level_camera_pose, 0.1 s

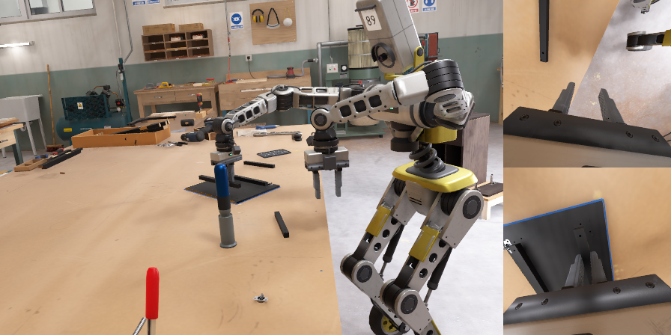R -121 464 1555, 1 100 1, -72 1 -70, 14. L 176 399 1155, 1 100 0, 100 -1 8, 45. Base. Camera 521, -2 26 97, 100 8 0
R470616639501600501428501430014 L544600539501600500600499508045 B500500500

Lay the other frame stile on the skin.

R470616639501600501428501430000
